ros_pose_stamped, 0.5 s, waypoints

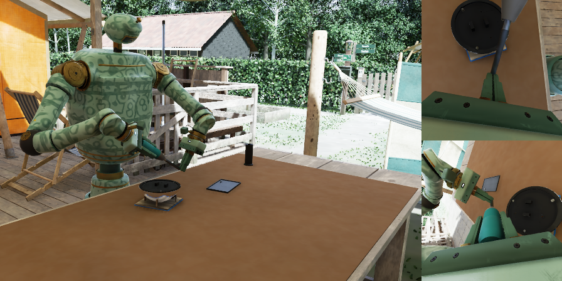R 435 -142 187, 21 79 -58, 59 -57 -57, 37. L 468 -9 100, -12 -46 -88, -97 25 0, 1. Base. Camera 1463 -1126 522, -60 78 -20, 79 61 3
right_pose: {position: {x: 0.4353, y: -0.1419, z: 0.1865}, orientation: {x: -0.856, y: -0.235, z: -0.229, w: 0.398}}
right_gripper: {position: 0.0371}
left_pose: {position: {x: 0.4681, y: -0.0094, z: 0.1003}, orientation: {x: 0.594, y: -0.766, z: 0.151, w: 0.194}}
left_gripper: {position: 0.0015}
base: {forward: 0.0000, left: 0.0000, turn_left: 0.000}

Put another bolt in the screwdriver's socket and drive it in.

right_pose: {position: {x: 0.4338, y: -0.1431, z: 0.1885}, orientation: {x: -0.857, y: -0.235, z: -0.224, w: 0.401}}
right_gripper: {position: 0.0275}
left_pose: {position: {x: 0.4666, y: -0.0122, z: 0.1032}, orientation: {x: 0.591, y: -0.766, z: 0.155, w: 0.198}}
left_gripper: {position: 0.0003}
base: {forward: 0.0000, left: -0.0007, turn_left: 0.000}
